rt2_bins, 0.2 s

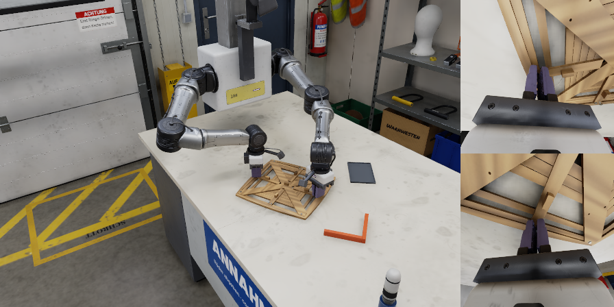R 417 -162 29, 0 0 -100, 85 -52 0, 5. L 657 -41 28, -1 0 -100, -100 -5 1, 6. Base. Camera 1524 -852 896, -77 40 -51, 49 87 -6

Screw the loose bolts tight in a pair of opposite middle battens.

0 128 129 128 128 128 101 239 128 128 129 127 127 40 238 128 128 128
